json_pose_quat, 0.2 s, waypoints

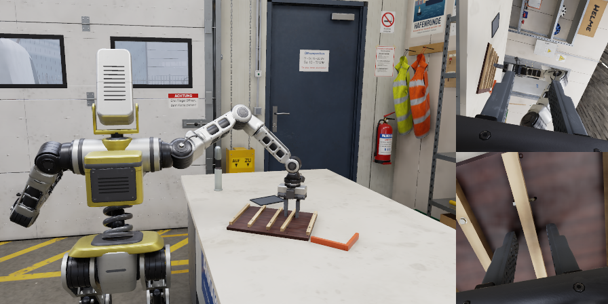R 80 -670 786, 0 0 -100, -54 -84 0, 34. L 399 73 971, 0 -100 0, 0 0 100, 40. Base. Camera -1282 -145 1301, 97 -18 -17, -19 -98 0
{"right": {"position": [0.080, -0.670, 0.786], "rotation": [0.001, 0.959, -0.284, 0.000], "gripper": 0.034}, "left": {"position": [0.399, 0.073, 0.971], "rotation": [0.707, 0.707, -0.001, -0.001], "gripper": 0.040}, "base": [0.000, 0.000, 0.000]}

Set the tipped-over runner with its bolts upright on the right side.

{"right": {"gripper": 0.006}, "left": {"rotation": [0.707, 0.707, 0.000, -0.002]}}
